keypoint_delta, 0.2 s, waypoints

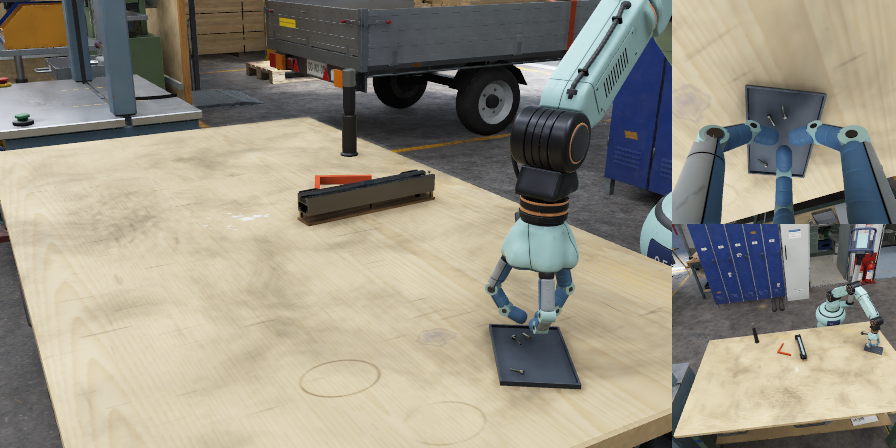R 255 456 855, -1 100 -1, 87 0 -50, 13, tips 0 -15 132, 12 7 132, -12 7 132. Base. Camera 489, 0 34 94, 100 1 0

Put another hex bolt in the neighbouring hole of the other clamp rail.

R501507506505500497497500501i500500499m500500500 B500499500
